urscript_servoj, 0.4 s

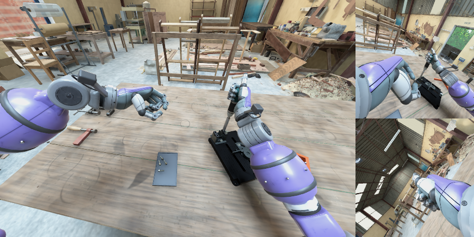R joints 55 26 -28 107 -25 -26 144, 649 -90 299, 64 76 14, 75 -65 13, 0, tips 54 100 78, 22 35 61, 5 32 59, -12 29 55. L joints 63 66 -26 128 93 -46 51, 447 101 287, -14 -81 -58, -98 21 -6, 4, tips 18 -33 106, 18 -62 108, 6 -43 74, -10 -40 66. Torso joints 389. Base. Head 10 42. Camera 182 15 515, 73 13 -67, 18 -98 0
servoj([0.9650, 0.4488, -0.4965, 1.8607, -0.4335, -0.4548, 2.5179]) # right
rq_move(255) # right
set_thumb([0.054, 0.100, 0.078]) # right
set_index([0.022, 0.035, 0.061]) # right
set_middle([0.005, 0.032, 0.059]) # right
set_ring([-0.012, 0.029, 0.055]) # right
servoj([1.0975, 1.1560, -0.4566, 2.2316, 1.6213, -0.7955, 0.8824]) # left
rq_move(243) # left
set_thumb([0.018, -0.033, 0.106]) # left
set_index([0.018, -0.062, 0.108]) # left
set_middle([0.006, -0.043, 0.074]) # left
set_ring([-0.010, -0.040, 0.066]) # left
set_torso([0.389])
set_base([0.000, 0.000, 0.0000])
set_head([0.1777, 0.7343])

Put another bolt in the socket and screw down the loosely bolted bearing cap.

servoj([0.9548, 0.4384, -0.4906, 1.8489, -0.4457, -0.4416, 2.5186]) # right
set_index([0.022, 0.038, 0.060]) # right
set_middle([0.005, 0.036, 0.056]) # right
set_ring([-0.011, 0.032, 0.053]) # right
servoj([1.0991, 1.1543, -0.4576, 2.2302, 1.6204, -0.7969, 0.8825]) # left
set_index([0.018, -0.061, 0.108]) # left
set_middle([0.006, -0.043, 0.073]) # left
set_ring([-0.010, -0.041, 0.066]) # left
